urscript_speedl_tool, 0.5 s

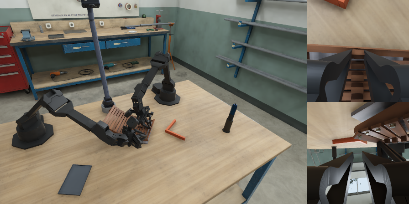R -22 676 703, 71 39 58, -63 0 77, 13. L 2 702 805, 38 92 -9, -23 0 -97, 17. Camera 751, 2 54 84, 100 -4 0

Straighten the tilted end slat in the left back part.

speedl(in_tool([0.000, 0.000, 0.000, 0.00, 0.00, 0.00]), a=5) # right
rq_move(203) # right
speedl(in_tool([0.006, 0.002, -0.013, -0.01, -0.23, 0.00]), a=5) # left
rq_move(229) # left
